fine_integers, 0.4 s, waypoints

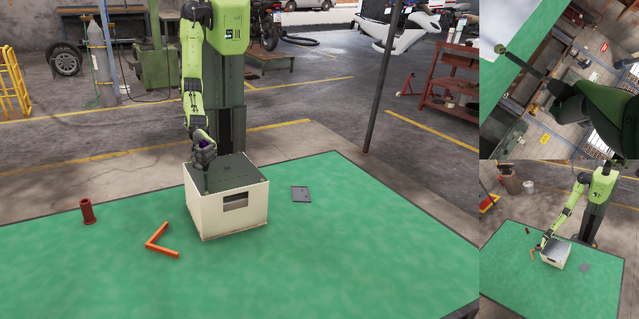R 772 -301 350, 74 -67 -7, 67 74 -5, 0, tips 35 64 103, 20 38 67, 5 36 67, -10 34 61. Base. Camera 1622 -403 846, -83 25 -49, 28 96 1
77177,-30059,34981,5627,15750,-6024,0,3508,6366,10256,1961,3751,6736,500,3647,6705,-958,3358,6115,0,0,0

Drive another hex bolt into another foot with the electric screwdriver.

77026,-30077,35118,5635,15729,-6011,0,3406,6485,10171,2059,4655,5659,516,4534,6113,-958,4358,5314,0,0,0
